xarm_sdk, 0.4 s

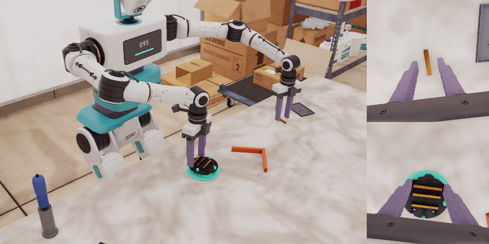R 470 -67 42, 0 0 -100, -13 99 0, 67. L 547 460 23, 0 0 -100, 38 93 0, 42. Base. Camera 1202 -1010 911, -55 66 -51, 76 65 1
right.set_servo_cartesian([470.2, -67.0, 41.7, -179.9, 0.0, -172.5])
right.set_gripper_position(442)
left.set_servo_cartesian([547.2, 460.3, 23.3, 179.9, 0.0, 157.7])
left.set_gripper_position(277)
base.move(0.0, 0.0, 0.0)

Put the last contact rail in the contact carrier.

right.set_servo_cartesian([469.6, -66.7, 64.3, -179.9, 0.0, -172.5])
left.set_servo_cartesian([546.6, 458.9, 10.2, 179.4, 0.1, 157.6])
left.set_gripper_position(217)
